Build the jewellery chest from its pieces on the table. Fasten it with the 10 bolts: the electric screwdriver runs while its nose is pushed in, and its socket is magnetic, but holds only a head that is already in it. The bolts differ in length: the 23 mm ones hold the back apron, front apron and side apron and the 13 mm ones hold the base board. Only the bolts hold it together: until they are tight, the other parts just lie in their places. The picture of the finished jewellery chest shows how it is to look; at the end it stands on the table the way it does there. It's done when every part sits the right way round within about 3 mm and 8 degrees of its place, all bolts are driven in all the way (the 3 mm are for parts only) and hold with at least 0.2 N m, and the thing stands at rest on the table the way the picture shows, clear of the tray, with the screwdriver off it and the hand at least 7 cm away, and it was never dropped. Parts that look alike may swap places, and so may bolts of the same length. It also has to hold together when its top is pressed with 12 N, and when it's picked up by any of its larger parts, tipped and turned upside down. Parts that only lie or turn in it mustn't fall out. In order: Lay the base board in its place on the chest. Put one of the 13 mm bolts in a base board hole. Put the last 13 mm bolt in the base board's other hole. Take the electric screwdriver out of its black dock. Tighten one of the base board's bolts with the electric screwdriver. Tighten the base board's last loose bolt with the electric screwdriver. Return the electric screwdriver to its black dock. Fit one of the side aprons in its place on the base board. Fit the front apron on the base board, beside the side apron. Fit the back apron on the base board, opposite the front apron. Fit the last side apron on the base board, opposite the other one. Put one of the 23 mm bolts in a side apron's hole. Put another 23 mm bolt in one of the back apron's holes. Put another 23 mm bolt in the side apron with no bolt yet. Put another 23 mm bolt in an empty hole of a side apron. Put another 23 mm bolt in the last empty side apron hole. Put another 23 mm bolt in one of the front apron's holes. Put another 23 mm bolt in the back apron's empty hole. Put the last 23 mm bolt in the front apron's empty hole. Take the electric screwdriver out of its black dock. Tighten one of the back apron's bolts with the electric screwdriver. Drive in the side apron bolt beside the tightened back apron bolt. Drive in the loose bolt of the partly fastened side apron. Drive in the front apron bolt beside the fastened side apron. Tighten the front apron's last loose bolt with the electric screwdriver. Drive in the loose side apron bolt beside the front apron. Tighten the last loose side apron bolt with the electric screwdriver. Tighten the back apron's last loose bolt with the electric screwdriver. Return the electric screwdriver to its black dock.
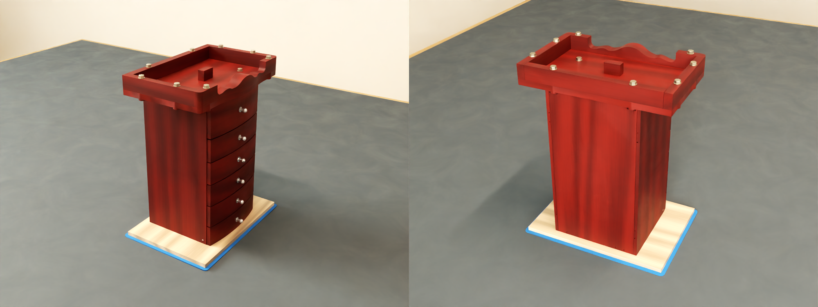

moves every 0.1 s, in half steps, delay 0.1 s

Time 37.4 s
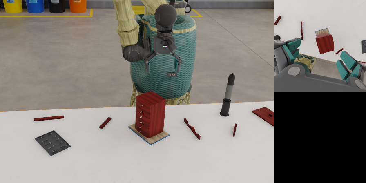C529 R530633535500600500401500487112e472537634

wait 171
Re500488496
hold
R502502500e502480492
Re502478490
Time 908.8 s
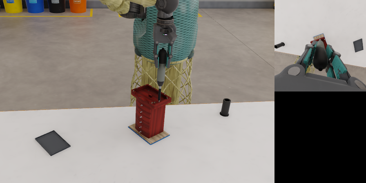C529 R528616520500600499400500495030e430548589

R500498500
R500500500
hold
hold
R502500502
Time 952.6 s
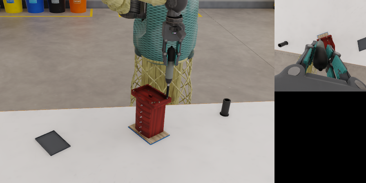C529 R537616527500600499400500495030e434546587

R500504500
R500504502
R500506500
R500508500
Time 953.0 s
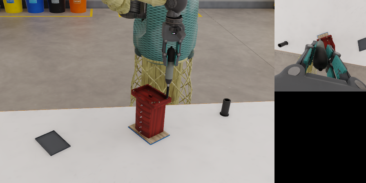C529 R537617527500600499400500495030e434546587

R500510500
R500510500
hold
R500508500
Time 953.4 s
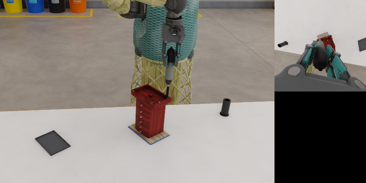C529 R537618527500600499400500495030e433546587

hold
R502508500
R502508500
hold
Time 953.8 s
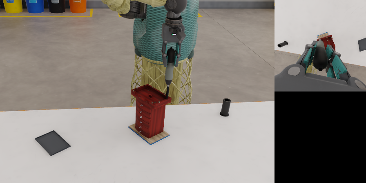C529 R537618527500600499400500495030e434546587

R500508500
hold
R500508500
hold
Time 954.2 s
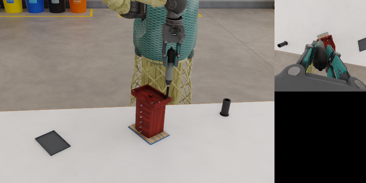C529 R537618527500600499400500495030e434546587

R500508500
hold
R500508500
hold
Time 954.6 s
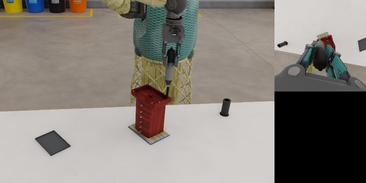C529 R537618527500600499400500495030e434546587

hold
hold
R500508500
hold
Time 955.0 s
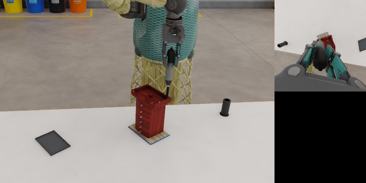C529 R537618527500600499400500495030e434546587

hold
R500508500
hold
hold
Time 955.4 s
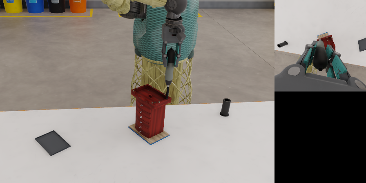C529 R537618527500600499400500495030e434546587

R502508500
hold
R500508500
hold
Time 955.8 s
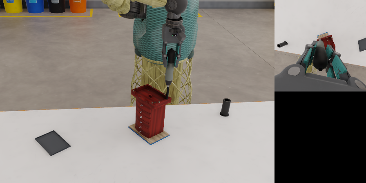C529 R537619527499600499400499495030e434546587

R500508500
hold
hold
R500508500
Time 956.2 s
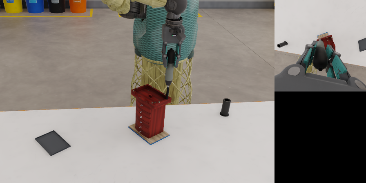C529 R537619527500600499400500495030e434546587

hold
hold
R500508498
Re497512494
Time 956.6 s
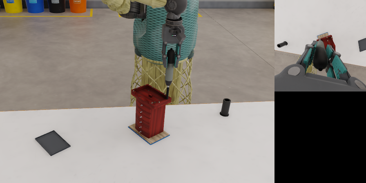C529 R537619527500600499400500495030e434546587

R500510500
hold
hold
hold
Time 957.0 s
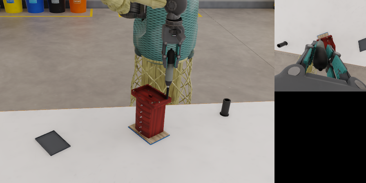C529 R537619527500600499400500495030e433547587

hold
hold
hold
R502508500
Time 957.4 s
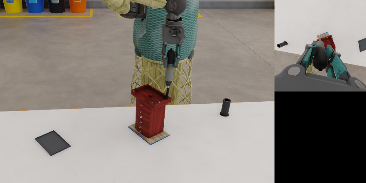C529 R537619527500600499400500495030e433547587

hold
hold
R500508500
hold
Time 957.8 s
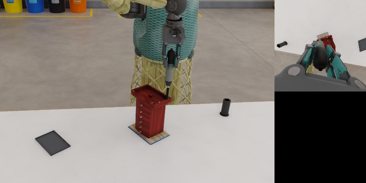C529 R537619527499600499400499495030e434547586

hold
hold
hold
hold
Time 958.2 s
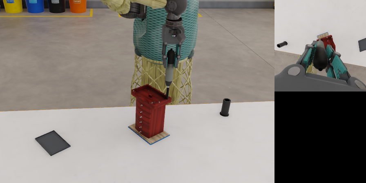C529 R537619527500600499400500495030e433547587

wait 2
R500506500
R500502500
R500498500
R500496500
R500496500
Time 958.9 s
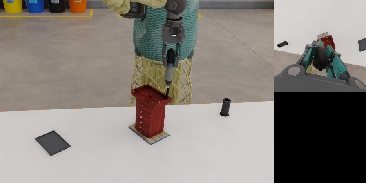C529 R537619527500600499400500495030e433547587

R502494500
R502484502
R502474502
R498470514
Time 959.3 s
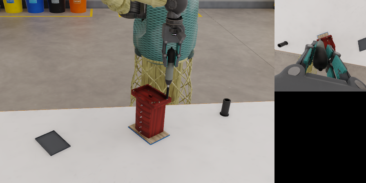C529 R537617527500600499400500495030e434546587

R496476533e484490515
R494484538
R495492531
R498500523
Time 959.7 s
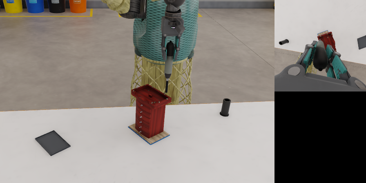C529 R536613533500600499400500495030e431544590

R500508512
R501508506
hold
R500498500
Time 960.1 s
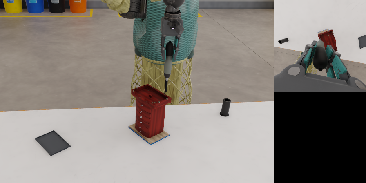C529 R536615536500600499400500495030e430543591

hold
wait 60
R500498502
R499500504
R497500507
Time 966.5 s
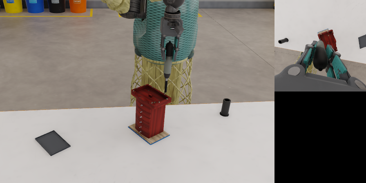C529 R536615536500600499400500495030e430543591

R497502509
R499502508
R501502506
hold
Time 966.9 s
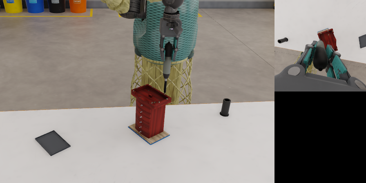C529 R535616537500600499400500495030e429543591

hold
R500500500
hold
hold
R502498502
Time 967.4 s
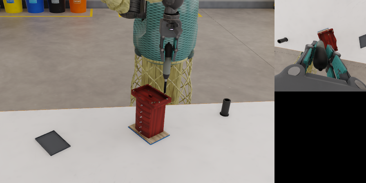C529 R535616537500600499400500495030e429544591

R500500502e497508496
hold
R500498500
hold
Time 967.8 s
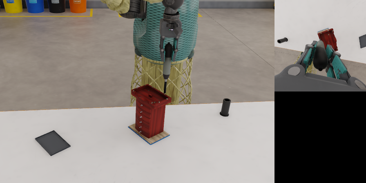C529 R535616537500600499400500495030e428545591

hold
hold
hold
hold
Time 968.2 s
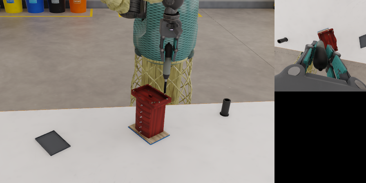C529 R535616537500600499400500495030e429545591

hold
hold
hold
hold
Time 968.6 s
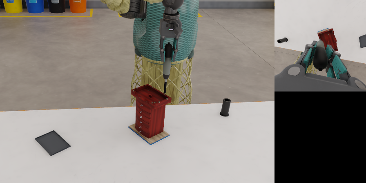C529 R535617537500600499400500495030e429545591

hold
hold
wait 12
R502502500
R502504500
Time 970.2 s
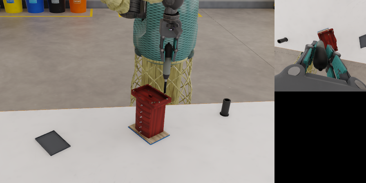C529 R535617537500600499400500495030e429545591

R500504500
R500506500
R500508502
R500510500
